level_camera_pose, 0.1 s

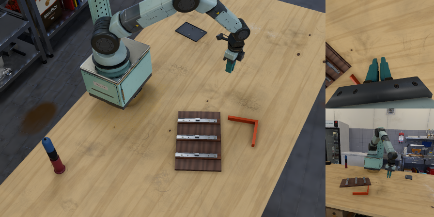R 224 1357 1353, -12 99 -3, 56 9 83, 10. Camera 1465, -5 77 64, 100 6 0
R556839588488599497556509583010

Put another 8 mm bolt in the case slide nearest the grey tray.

R555841602487599497548509587010
